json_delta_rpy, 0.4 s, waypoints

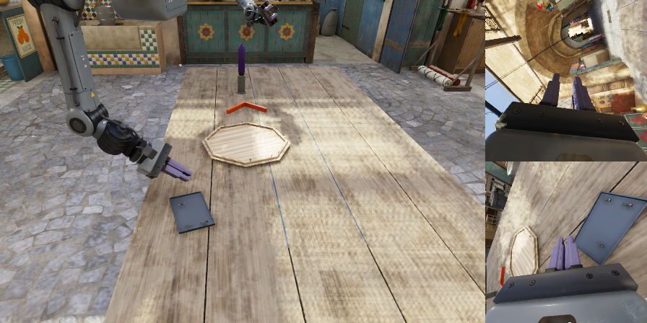R 267 -564 83, 75 22 -62, -20 -82 -54, 6. L 426 166 411, 20 -96 21, 61 -5 -79, 27. Base. Camera 537 -1257 595, -13 83 -54, 99 16 1

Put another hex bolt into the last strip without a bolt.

{"right": {"position": {"x": 2.1, "y": 30.2, "z": 10.2}, "rotation": {"roll": 15.6, "pitch": 11.3, "yaw": -15.3}, "grip": 0.00}}
